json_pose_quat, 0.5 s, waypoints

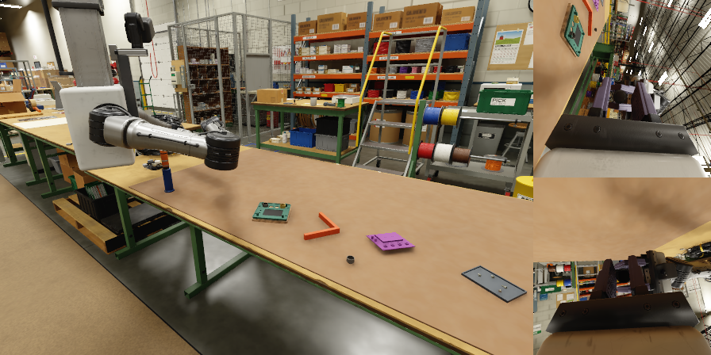R 441 -19 198, 32 56 -77, -86 50 1, 22. L 465 21 202, 33 -94 0, -1 0 100, 34. Base. Camera 170 -1258 537, 34 88 -35, 93 -37 -2
{"right": {"position": [0.441, -0.019, 0.198], "rotation": [0.295, -0.467, 0.816, 0.172], "gripper": 0.022}, "left": {"position": [0.465, 0.021, 0.202], "rotation": [0.698, 0.696, 0.116, 0.122], "gripper": 0.034}, "base": [0.000, 0.000, 0.000]}

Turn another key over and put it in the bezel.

{"right": {"gripper": 0.015}, "left": {"position": [0.510, 0.101, 0.216], "rotation": [0.698, 0.696, 0.115, 0.122], "gripper": 0.050}}
